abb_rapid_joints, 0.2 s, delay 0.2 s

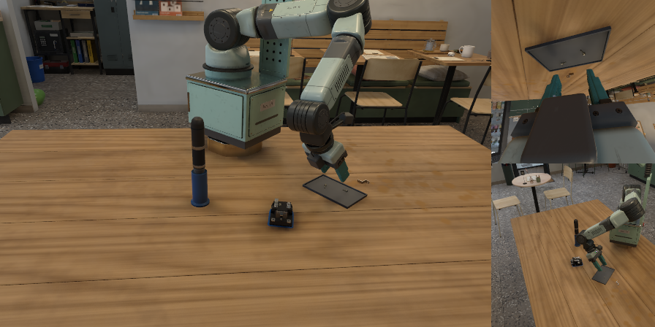R joints -105 77 -54 107 95 88 12, 63 405 67, -59 12 -80, -20 -98 0, 51. Camera 868 742 508, -70 -55 -45, -63 77 3
MoveAbsJ [-104.8,76.8,-54.3,107.0,94.8,88.1,11.6], vmax, fine, tool0;
g_MoveTo 51.1;

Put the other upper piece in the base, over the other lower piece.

MoveAbsJ [-106.4,81.4,-54.1,87.6,80.7,94.7,4.3], vmax, fine, tool0;
